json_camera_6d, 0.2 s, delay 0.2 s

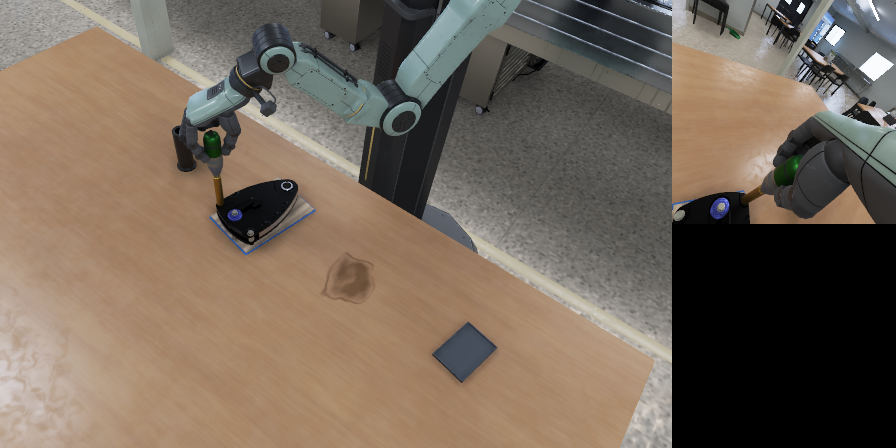R -252 -149 1123, -9 64 76, -99 2 -13, 24, tips 10 34 148, 31 73 149, 9 81 149, -14 52 68. Base. Camera 998, 7 -63 -77
{"arm": {"position": [-0.252, -0.149, 1.123], "rotation": [0.096, 0.765, -0.636, -0.991, 0.015, -0.131], "gripper": 0.024, "thumb": [0.010, 0.034, 0.148], "index": [0.031, 0.073, 0.149], "middle": [0.009, 0.081, 0.149], "ring": [-0.014, 0.052, 0.068]}, "base": [0.000, 0.000, 0.000]}

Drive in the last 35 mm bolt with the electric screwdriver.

{"arm": {"position": [-0.252, -0.147, 1.127], "rotation": [0.086, 0.767, -0.636, -0.993, 0.012, -0.120], "gripper": 0.010, "thumb": [0.026, 0.067, 0.136], "index": [0.027, 0.058, 0.143], "middle": [0.007, 0.063, 0.143], "ring": [-0.014, 0.052, 0.068]}, "base": [0.000, 0.000, 0.000]}
